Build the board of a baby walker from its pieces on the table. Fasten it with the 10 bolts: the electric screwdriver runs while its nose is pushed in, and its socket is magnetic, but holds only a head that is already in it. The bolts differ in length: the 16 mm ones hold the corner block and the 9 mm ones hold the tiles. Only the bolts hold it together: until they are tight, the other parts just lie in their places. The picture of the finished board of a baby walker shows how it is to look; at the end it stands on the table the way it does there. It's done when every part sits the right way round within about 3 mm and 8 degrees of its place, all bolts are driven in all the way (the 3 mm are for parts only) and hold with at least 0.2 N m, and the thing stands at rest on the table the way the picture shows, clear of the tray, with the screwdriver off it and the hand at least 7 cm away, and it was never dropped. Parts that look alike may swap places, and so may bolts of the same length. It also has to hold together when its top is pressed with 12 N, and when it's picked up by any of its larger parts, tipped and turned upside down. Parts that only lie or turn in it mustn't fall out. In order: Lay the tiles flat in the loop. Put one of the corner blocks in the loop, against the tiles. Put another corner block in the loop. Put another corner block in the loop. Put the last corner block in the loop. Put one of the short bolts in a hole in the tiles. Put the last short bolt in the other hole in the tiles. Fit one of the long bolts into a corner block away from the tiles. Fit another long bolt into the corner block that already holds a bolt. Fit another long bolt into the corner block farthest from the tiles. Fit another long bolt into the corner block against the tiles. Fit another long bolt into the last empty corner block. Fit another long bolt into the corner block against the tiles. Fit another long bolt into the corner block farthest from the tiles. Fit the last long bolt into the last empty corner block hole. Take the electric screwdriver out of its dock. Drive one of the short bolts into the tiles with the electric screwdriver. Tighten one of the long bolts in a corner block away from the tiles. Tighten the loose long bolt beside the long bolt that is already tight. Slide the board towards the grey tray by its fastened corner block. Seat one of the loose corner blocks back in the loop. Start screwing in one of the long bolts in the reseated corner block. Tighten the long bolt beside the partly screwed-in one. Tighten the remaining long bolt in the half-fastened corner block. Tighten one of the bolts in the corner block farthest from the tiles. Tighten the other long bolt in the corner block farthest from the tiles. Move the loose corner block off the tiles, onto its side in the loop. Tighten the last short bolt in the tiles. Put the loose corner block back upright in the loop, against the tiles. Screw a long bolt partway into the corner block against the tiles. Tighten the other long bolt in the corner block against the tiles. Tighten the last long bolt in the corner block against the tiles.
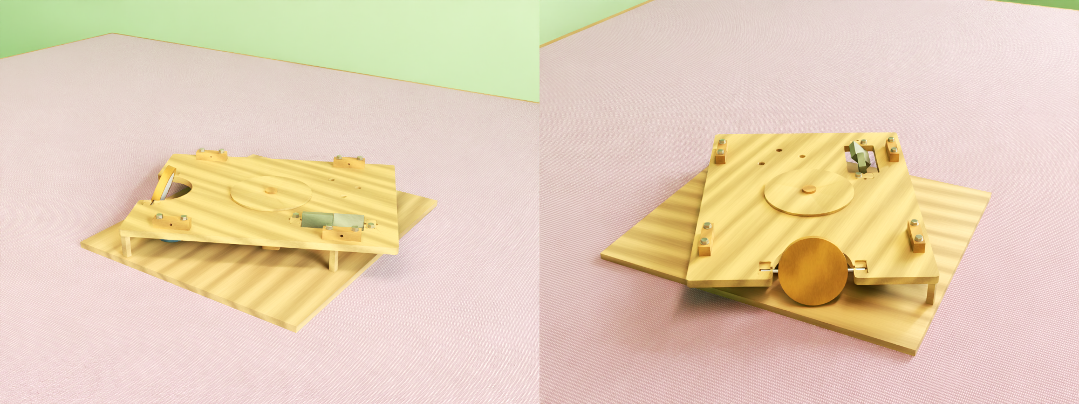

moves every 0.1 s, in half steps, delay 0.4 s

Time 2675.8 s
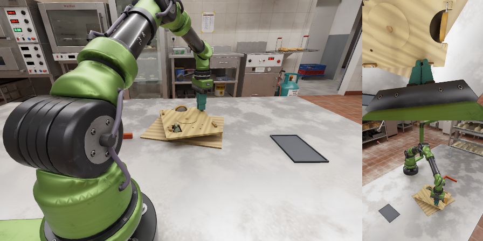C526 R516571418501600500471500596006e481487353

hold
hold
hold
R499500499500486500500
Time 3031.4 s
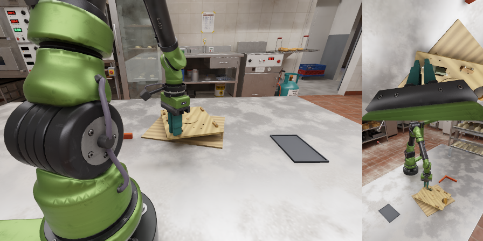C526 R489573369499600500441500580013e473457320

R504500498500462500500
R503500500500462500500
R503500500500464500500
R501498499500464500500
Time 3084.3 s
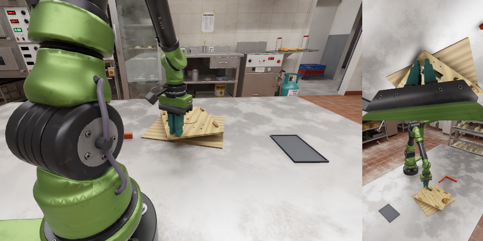C526 R490573368500600500414500551013e475457319

R501500499500464500500
R503500500500462500500
R503500500500466500500
R503500500500476500500
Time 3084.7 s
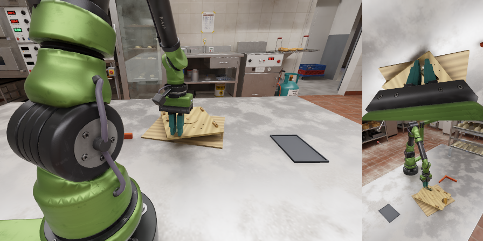C526 R491573367500600500403500525013e476457318

R500500500500486500500
hold
hold
hold
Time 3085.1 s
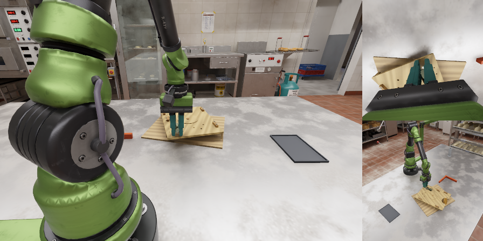C526 R491573367500600500400500501013e477457318

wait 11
R503500500
hold
hold
hold
hold
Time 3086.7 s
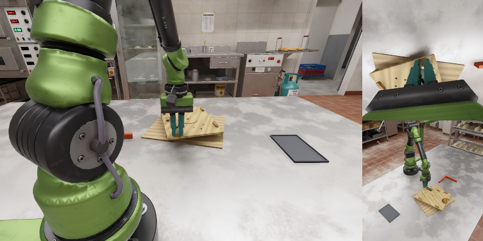C526 R491573367500600500400500493013e477457318

hold
hold
hold
R503500500
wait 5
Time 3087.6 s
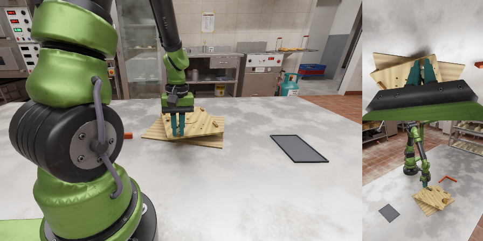C526 R492573367500600500400500493013e477457318

hold
R497500500
R496500502
hold
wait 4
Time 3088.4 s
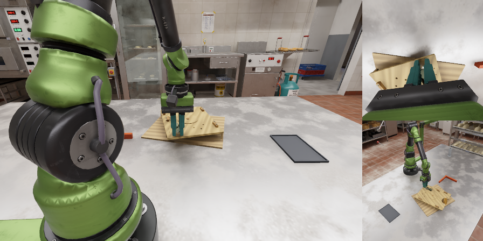C526 R491573367500600500400500493013e477457318

R500500500500500500497
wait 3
R500500500500500500497
hold
R499500499500500500497
hold
hold
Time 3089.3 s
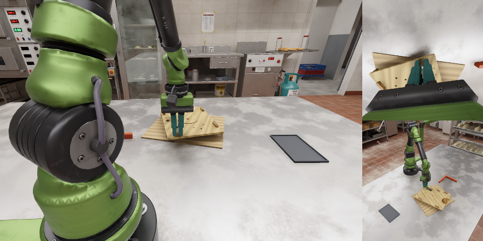C526 R491573367500600500400500493006e477457318

R500500500500500500506
hold
hold
hold
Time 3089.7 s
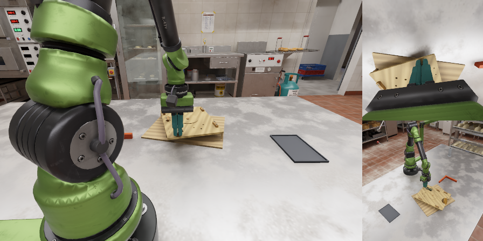C526 R491573367500600500400500493005e477457318

hold
hold
hold
hold
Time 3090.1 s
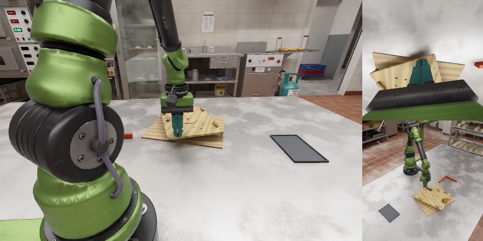C526 R491573367500600500400500493005e477457318

hold
hold
hold
hold
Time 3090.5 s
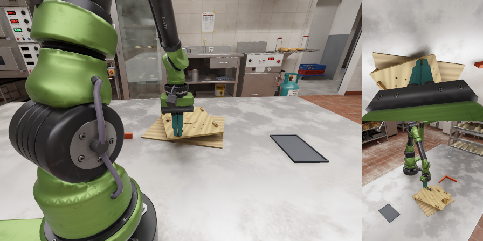C526 R491573367500600500400500493005e477457318

R500502500
R500502500500502500500
R497502500500508500500
R497502500501516501500
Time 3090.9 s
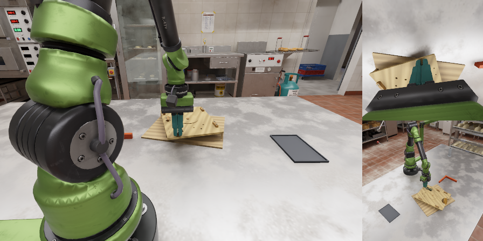C526 R491573367500600500400500493005e477457318

R497502500501524501500
R497502500499530501500
R497502500499532501500
R496502502500532500500
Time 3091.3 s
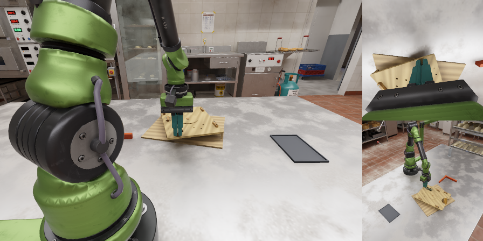C526 R491573367500600500400500497005e477457318

R496502502500532500500
R496502502500532500500
R496502502500532500500
R496502502500530500500
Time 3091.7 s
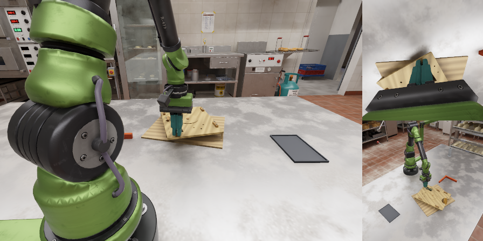C526 R491573367500600500402500518005e476457318

R496504502501530501500
R497504500501532501500
R497504500500532500500
R497504500499532501500
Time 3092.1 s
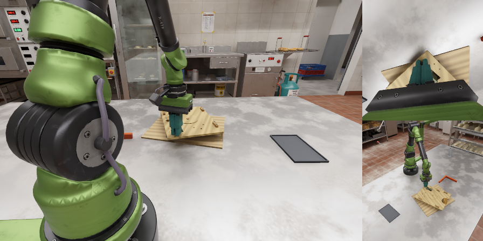C526 R490573368500600500409500541005e475457318

R497504500499532501500
R497504500499532501500
R497504500500532500500
R497504500500532500500
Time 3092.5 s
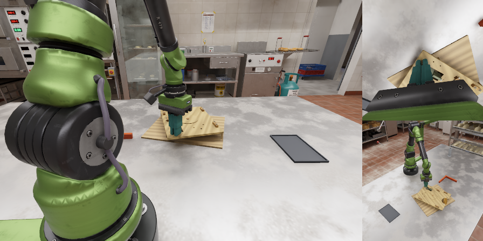C526 R490573368500600500420500560005e474457319

R497504500500532500500
R497502500499532501500
R497504500499532501500
R497504500499532501500
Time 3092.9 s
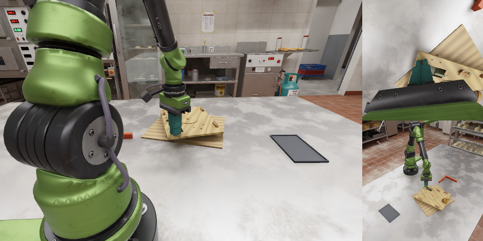C526 R489573368500600500436500577005e473457319

R497502500500532500500
R497502500500528500500
R497502500499522501500
R497502500499514501500
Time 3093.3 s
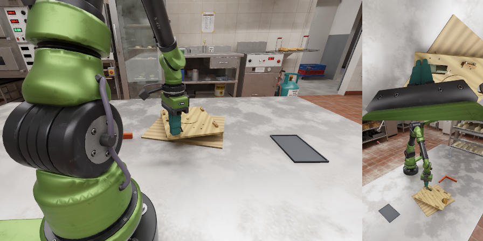C526 R489573369500600500456500590005e471457320

hold
hold
hold
hold
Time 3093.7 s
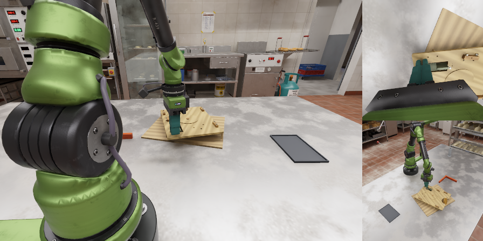C526 R489573369500600500473500596005e470457321

hold
R499502499499500501514
R499502499499500501508
hold
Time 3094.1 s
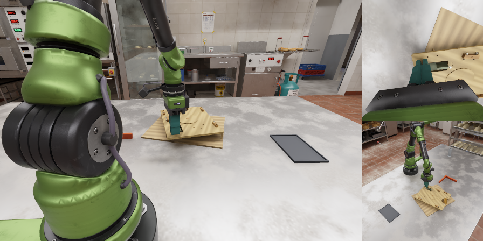C526 R489573369500600500475500597005e470457321

hold
hold
hold
R500498500501496501500
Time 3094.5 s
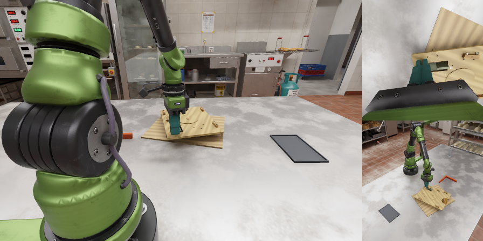C526 R489573369500600500475500597007e470457321

R501498499500490500500
R504498498500480500500
R504500498500470500500
R503500497500464500500
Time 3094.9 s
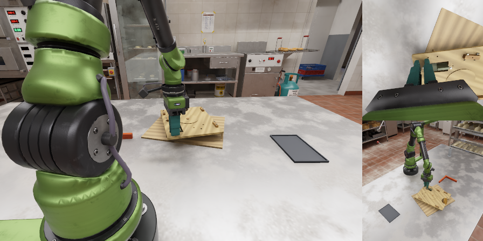C526 R489573369500600500474500597013e470457321

R501500499500462500500
R501500499500462500500
R503500497500462500500
R501500496500462500500
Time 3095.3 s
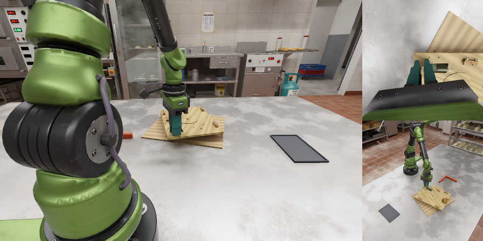C526 R489573369500600500459500591013e471457320

R501500496500462500500
R503500497500462500500
R501500499500464500500
R501500499500464500500
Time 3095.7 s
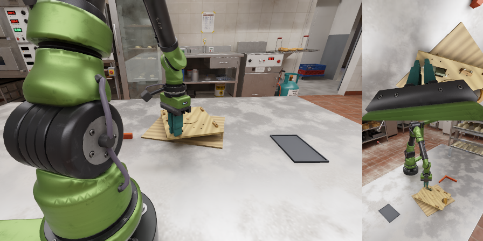C526 R490573368500600500435500576013e472457320

R503500497500462500500
R504500498500462500500
R504500501500462500500
R504500501500464500500
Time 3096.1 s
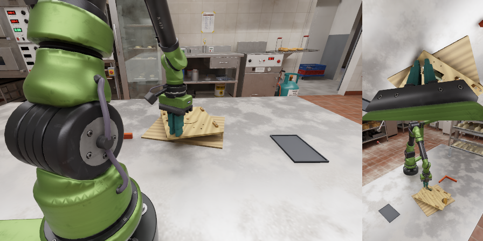C526 R490573368500600500416500555013e474457319

R503500500500464500500
R503500500500462500500
R504500498500462500500
R503500500500468500500
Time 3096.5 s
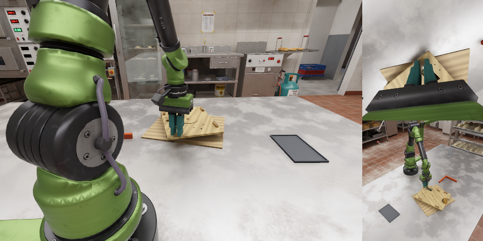C526 R491573367500600500404500529013e475457319

R501500499500474500500
R500500500500484500500
hold
hold
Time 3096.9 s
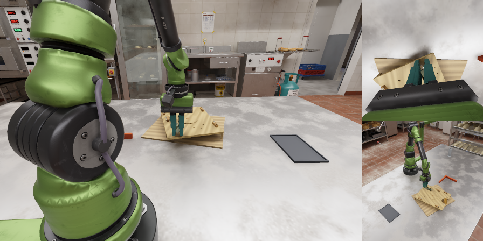C526 R491573367500600500400500502013e476457318

R500500500500500500500
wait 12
R499502501
hold
hold
hold
hold
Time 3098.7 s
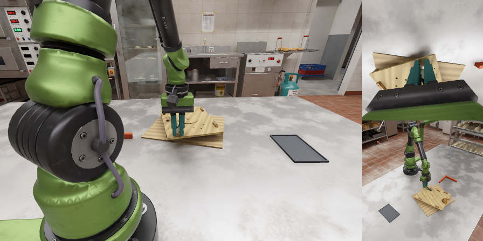C526 R492573367500600500400500492013e477457318

hold
R500498500
hold
hold
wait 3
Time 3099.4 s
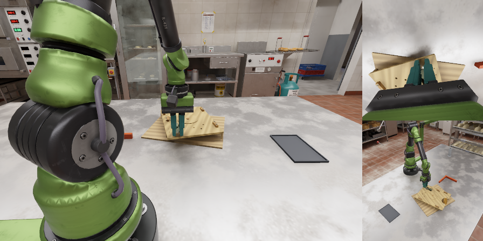C526 R491573367500600500400500492013e477457318

hold
R499500499500500500497
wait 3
R501500501500500500497
R501500501500500500497
R500500500
hold
R500500500500500500497
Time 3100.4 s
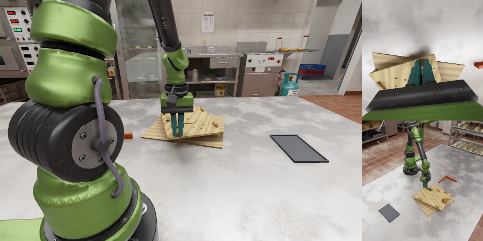C526 R491573367500600500400500492008e477457318

hold
hold
R500500500500500500506
hold
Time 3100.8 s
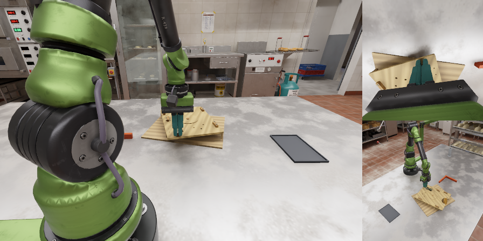C526 R491573367500600500400500492005e477457318

hold
hold
hold
hold
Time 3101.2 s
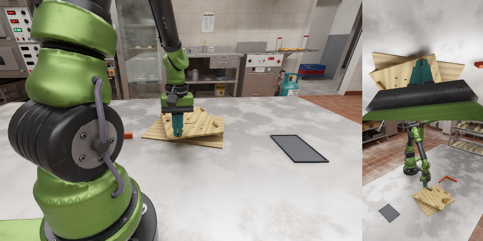C526 R491573367500600500400500492005e477457318

hold
hold
hold
hold
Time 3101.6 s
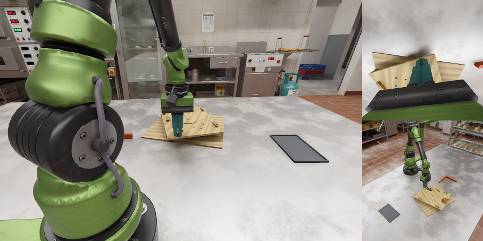C526 R491573367500600500400500492005e477457318

hold
hold
hold
R499500499500502500500
